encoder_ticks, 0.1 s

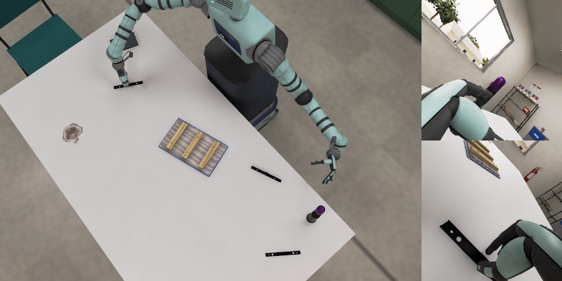R joints 67 62 -80 65 143 -50 -54, 580 -309 20, -1 0 -100, 49 87 -1, 6, tips 13 26 104, 13 53 105, 5 37 62. L joints -11 31 76 65 145 -68 12, 206 746 166, 96 -27 11, -26 -96 -13, 81, tips 13 10 103, 18 -89 104, 4 -90 105. Torso joints 219. Base. Camera 832 838 1909, -19 -29 -94, -76 65 -5
2812,2753,1143,2786,3676,1482,1429,6,13,26,104,13,53,105,5,37,62,1924,2400,2909,2791,3695,1276,2190,81,13,10,103,18,-89,104,4,-90,105,219,0,0,2048

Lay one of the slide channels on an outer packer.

2804,2742,1146,2774,3673,1487,1419,7,13,25,104,13,53,105,5,37,62,1924,2400,2909,2791,3695,1276,2190,81,13,10,103,17,-90,104,3,-90,105,219,0,0,2048
